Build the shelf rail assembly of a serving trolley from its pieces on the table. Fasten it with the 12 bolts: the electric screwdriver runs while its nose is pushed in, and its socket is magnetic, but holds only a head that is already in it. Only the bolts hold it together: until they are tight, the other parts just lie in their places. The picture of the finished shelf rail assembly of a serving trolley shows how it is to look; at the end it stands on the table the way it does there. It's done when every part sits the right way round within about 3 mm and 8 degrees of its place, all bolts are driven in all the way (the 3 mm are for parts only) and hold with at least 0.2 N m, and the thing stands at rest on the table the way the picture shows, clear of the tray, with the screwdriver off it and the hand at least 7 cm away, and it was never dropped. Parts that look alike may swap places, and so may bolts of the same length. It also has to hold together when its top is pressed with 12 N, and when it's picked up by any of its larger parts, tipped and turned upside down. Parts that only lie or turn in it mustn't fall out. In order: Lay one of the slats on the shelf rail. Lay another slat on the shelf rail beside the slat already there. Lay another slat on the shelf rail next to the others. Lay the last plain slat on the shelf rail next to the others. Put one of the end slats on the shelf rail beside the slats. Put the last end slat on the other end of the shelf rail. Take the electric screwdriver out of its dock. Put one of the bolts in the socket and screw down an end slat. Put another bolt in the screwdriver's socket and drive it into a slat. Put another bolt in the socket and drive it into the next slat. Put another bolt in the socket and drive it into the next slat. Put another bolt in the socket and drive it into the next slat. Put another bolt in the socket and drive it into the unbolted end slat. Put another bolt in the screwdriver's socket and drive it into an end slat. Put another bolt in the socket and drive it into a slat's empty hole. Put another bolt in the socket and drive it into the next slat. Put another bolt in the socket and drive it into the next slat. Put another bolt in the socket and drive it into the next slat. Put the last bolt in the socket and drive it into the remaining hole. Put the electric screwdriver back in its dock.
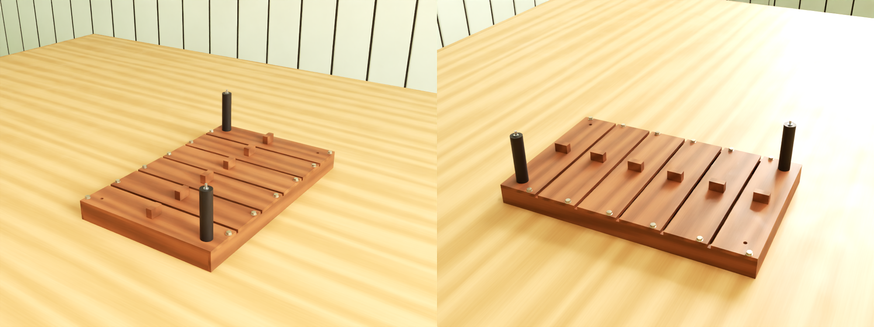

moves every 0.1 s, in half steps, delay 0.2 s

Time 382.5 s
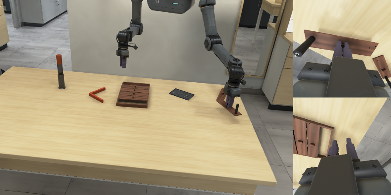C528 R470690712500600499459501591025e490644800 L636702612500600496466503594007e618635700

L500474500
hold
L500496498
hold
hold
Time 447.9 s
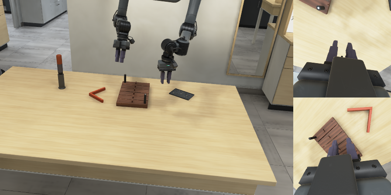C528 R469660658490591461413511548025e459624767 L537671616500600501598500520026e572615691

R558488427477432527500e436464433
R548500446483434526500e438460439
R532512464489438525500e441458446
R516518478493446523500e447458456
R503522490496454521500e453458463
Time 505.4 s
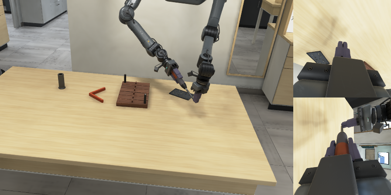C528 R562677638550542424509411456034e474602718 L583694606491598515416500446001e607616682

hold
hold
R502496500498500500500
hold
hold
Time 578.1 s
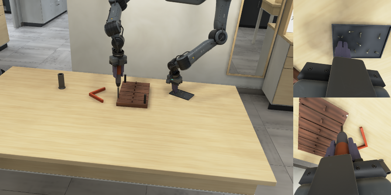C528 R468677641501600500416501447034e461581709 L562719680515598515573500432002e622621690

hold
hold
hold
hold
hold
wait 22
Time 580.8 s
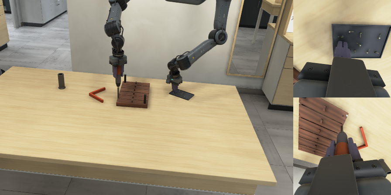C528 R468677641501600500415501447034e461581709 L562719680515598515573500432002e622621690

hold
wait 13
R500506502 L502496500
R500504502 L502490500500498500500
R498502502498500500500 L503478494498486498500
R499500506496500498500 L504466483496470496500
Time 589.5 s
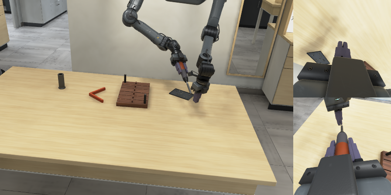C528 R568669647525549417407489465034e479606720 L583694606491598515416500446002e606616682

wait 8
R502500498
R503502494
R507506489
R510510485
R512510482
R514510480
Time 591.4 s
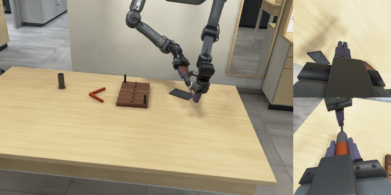C528 R571673641525549417407489465034e485608719 L583694606491598515416500446002e606616682

R500498496
R498498496
R496500496
R489500493502496498500
R481498490504488496500
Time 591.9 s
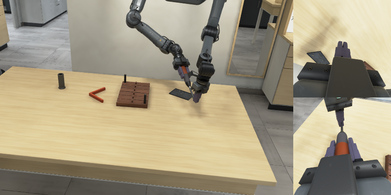C528 R572673641526549417407489465034e485608719 L583694606491599514416500446002e606616682

R474498485497472510500e455466481
R472498483488456532500
R476498483479448545500
R480500482473446547500e479444454
R486500487472452550500 L498498502
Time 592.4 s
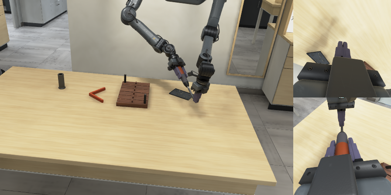C528 R566673639539550423418480446034e476601715 L583694606491599514416500446001e606616683

R495498493468458554500e503472471
R502500496466462554500e506486483 L498498502502500502500
R502500500466464554500e505494491
R500498498464462555500e502500498
R500498496466462554500e500504502
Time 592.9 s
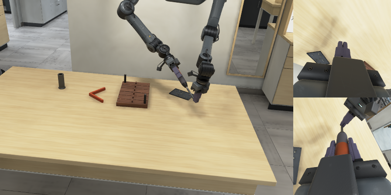C528 R563673637547551428469433433034e473591707 L583694606490598514416500446001e606616682

R500500496476474537500e498506504
R500500498489490513500
hold
hold
hold
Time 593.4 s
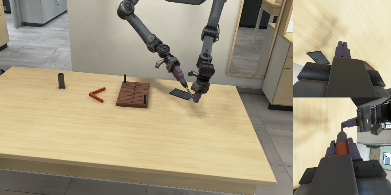C528 R563673637547551428514415449034e473591707 L583694606490598515416500446001e606616682

hold
hold
L500500500500500500514
L500500500500500500510
hold
hold
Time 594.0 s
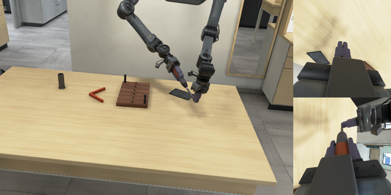C528 R563673637547551428514415449034e473591707 L583694606490598514416500446002e606616682

L500500500
hold
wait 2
R498496502
R495492507
R491488511
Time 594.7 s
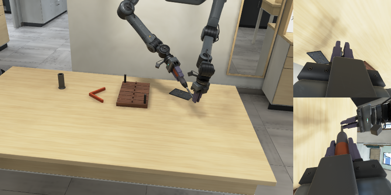C528 R563673637547551428514415449034e473591707 L583694606490598515416500446012e606616683

R490486515
R490486517
R490488515
R495490509
R498496502
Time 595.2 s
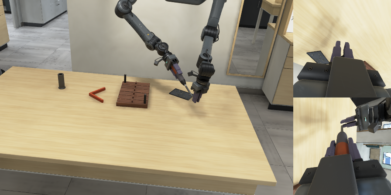C528 R561670640547551428514415449034e469589708 L583694606490598515416500446012e606616683

R500498500
hold
hold
hold
hold
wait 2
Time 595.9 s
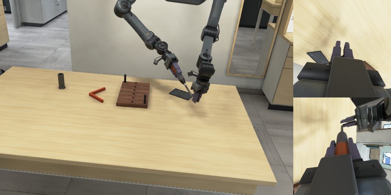C528 R560669641547551428514415449034e468589709 L583694606490598515416500446012e606616683

hold
hold
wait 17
R492496501500500502500 L498500504500508500500
R480492504504500504500 L497500512498518502497
R461486509509500507500 L497500527497534506506
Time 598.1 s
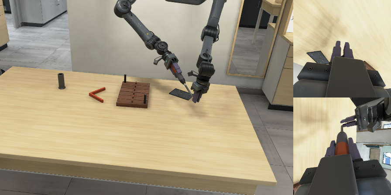C528 R560669641547551428514415449034e468589709 L583694606490598515416500446012e606616683

R439478515515500510500 L493502543497554508500
R420472519521500512500e439430509 L492502555495570511500
R406470519524500515500 L490502568494584515500
R399474518526500517500 L490504572492594515500
R397478518528500517500e453424512 L490508572492596515500
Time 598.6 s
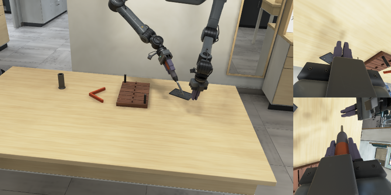C528 R547665645542563435520423439034e457578711 L582694615491598515401493485007e608620692

R397480516528500519500 L488508572494594515500
R395482512528500519500 L488508570494594515500
R397488514528500519500 L488512572494596517500
R395498514528502519500e490452501 L486516572494594517500
R397506512528502519500 L488518570494594517500
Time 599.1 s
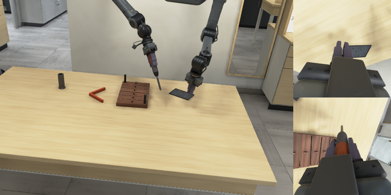C528 R519659649529584455532447421034e444558714 L579696635491598516431482570008e612625709

R396510510528500519500 L490522568494594517500
R398516510528500519500 L490526568494594517500
R398522508528500519500 L488528570496594517500
R404528507526500517500e516512482 L488532574496594517500
R418526506522500516500 L488536574494594517500
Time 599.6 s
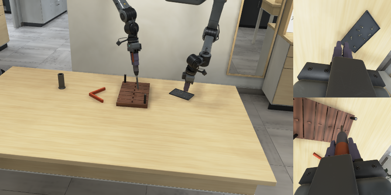C528 R490661653513597480539477411034e444549713 L575701655491598518517484597008e617626719

R440522507518500512500 L492536569494586517500
R462516504511500507500 L495532557496574515500
R478508503504500504500 L495524541497556512500
L495518523499536508500
L497510510500518504500
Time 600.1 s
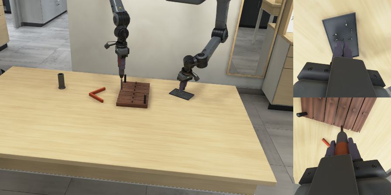C528 R471668655501600500540499408034e448552708 L573710674493598519586496550008e633625716

L498502502500506502500
L500500500
hold
hold
hold
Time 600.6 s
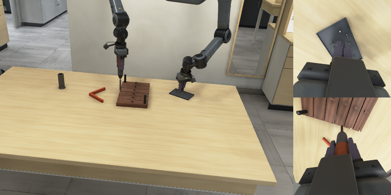C528 R470669655501600500540500408034e448552708 L572713678493598520594500534008e636624713

R500498500502500502500
hold
R500498498500500500500
hold
hold
hold
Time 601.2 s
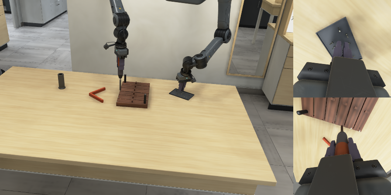C528 R470669655500600500540500408034e449552708 L572713678493598520594500534008e636624713

hold
hold
hold
hold
hold
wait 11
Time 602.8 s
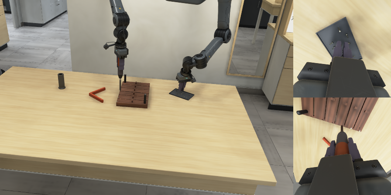C528 R470669655500600500540500408034e449552708 L572713677493598520594500534008e636624713

R498500500
R496504500
R494508501
R496510498
R496512498
R496512498
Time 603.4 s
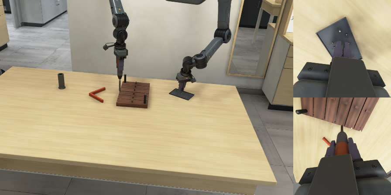C528 R469670655500600501540501408034e449553708 L572713678493598520594500534008e636624713

R498508498
R500504498
R500502500
R500502500
hold
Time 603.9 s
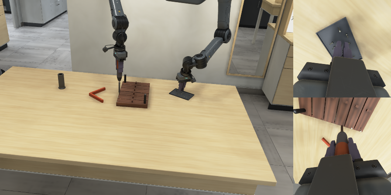C528 R468673655500600501540501408034e450555707 L572713677493598520594500534008e636624713

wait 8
R500500500
R500496500
R500492500
hold
hold
R502500498
R502502498
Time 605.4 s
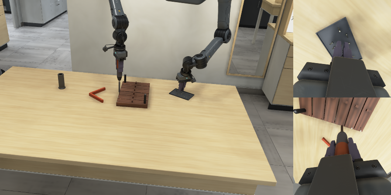C528 R468672655500600500540500408034e450554707 L572713677492598520594500534008e636625713

R500504500
hold
R500500500
hold
hold
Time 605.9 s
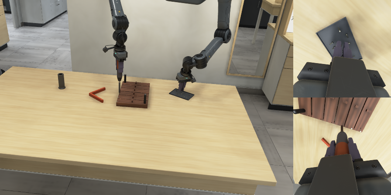C528 R469673655500600500540500408034e450555707 L572713677492598520594500534008e636624713

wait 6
R498500500
R498504500
R498504500
R498504500
hold
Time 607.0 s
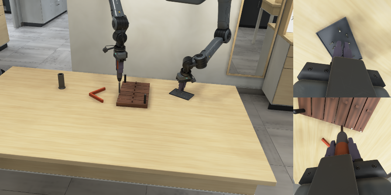C528 R469674655500600500540500408034e450556707 L572713677493598520594500534008e636624713

R498500498
R502500498
R504500500
R504500502
hold
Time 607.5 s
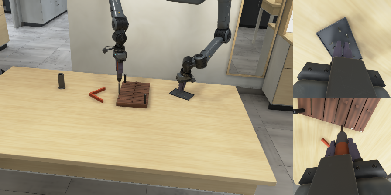C528 R468674654500600501540501408034e451556707 L572713678492598520594500534008e636624713

R500498504
R498498504500500498500
hold
R496500502
R496500498
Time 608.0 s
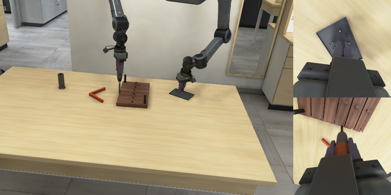C528 R469675655500600500540500408034e450556708 L572713677493598520594500534008e636624713

hold
R500498496
R502500496
R502500498
R502500502
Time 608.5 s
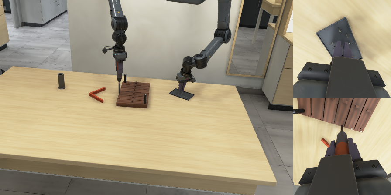C528 R468675655501600500540500408034e450556708 L572713678492598520594500534008e636624713

R502500504
R502500504
R502498504
R502498504
hold
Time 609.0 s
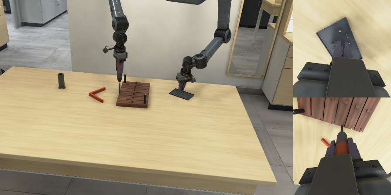C528 R469675655500600500540500408034e450556708 L572713677492598520594500534008e636624713

hold
hold
hold
hold
hold
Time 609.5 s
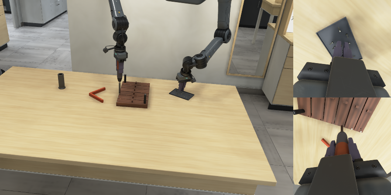C528 R469675655500600499540499408034e449556708 L572713677492598520594500534008e636624713

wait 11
R500496502
hold
R498496498
R497496494
hold
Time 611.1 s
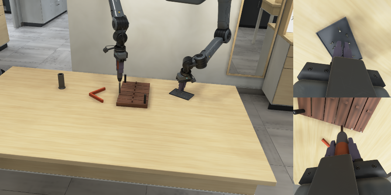C528 R469674656500600500540500408034e449556708 L572713677493598520594500534008e636624713

hold
R498500498
R498502498
R502500500
hold
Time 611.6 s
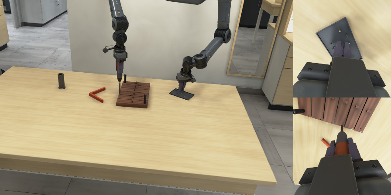C528 R469674655501600500540500408034e450556708 L572713677493598520594500534008e636624713

R502500502
R498500502
R496500502
R496500500
R496500498
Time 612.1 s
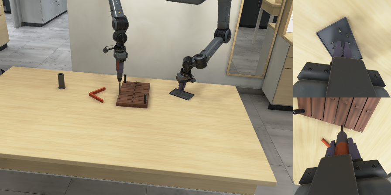C528 R469674655501600500540500408034e450556708 L572713677493598520594500534008e636624713

hold
R500500496
R502500496
L500500500
R504502500
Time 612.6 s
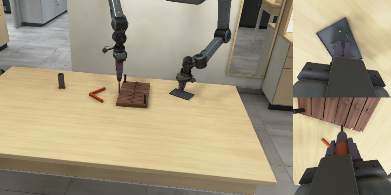C528 R468674655501600500540500408034e450556708 L572713678492598520594500534008e636624713

hold
R504502502
R502502502
R498502502
hold
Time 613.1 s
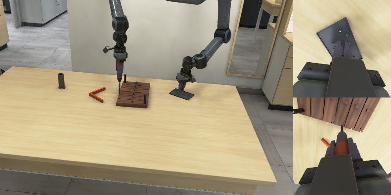C528 R469675654500600500540500408034e450556707 L572713677492598520594500534008e636624713

R496502500
R496502500
R496502500
hold
hold
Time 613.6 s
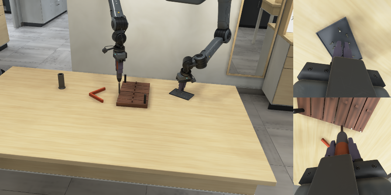C528 R468675654501600500540500408034e450556708 L572713677492598520594500534008e636624713

hold
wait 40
L500502500504500502500
R500504502 L500504500510500503500
R500508502 L498508498519498506500
R502510502 L498510500525496509500
